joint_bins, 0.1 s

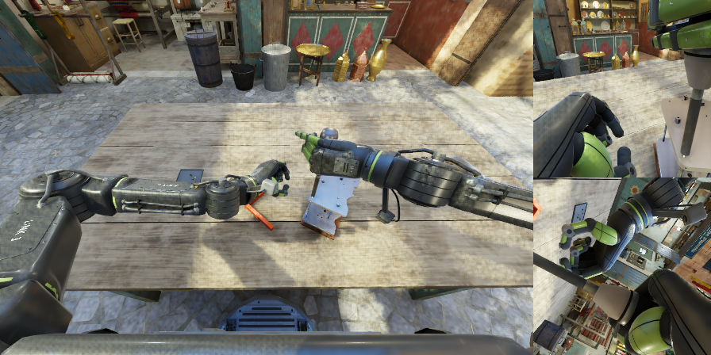R joints 76 71 -81 141 30 -25 -25, 445 -113 288, 95 17 -26, -18 98 -3, 0, tips 15 42 123, 21 48 125, 4 45 122, -12 47 122, -27 89 109. L joints 71 34 -94 124 7 -53 117, 435 -63 157, 14 -66 -74, -96 11 -28, 5, tips 18 -33 106, 18 -61 108, 6 -43 74, -10 -40 66, -21 -39 59. Torso joints 382. Base. Head 0 50. Camera 99 -1 586, 64 0 -77, 0 -100 0

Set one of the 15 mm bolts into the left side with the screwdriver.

126 128 128 128 125 129 129 0 128 128 128 128 128 128 128 128 128 128 128 128 128 128 128 128 128 128 128 128 128 128 13 128 128 128 128 128 128 128 128 128 128 128 128 128 128 128 128 128 128 128 128 128
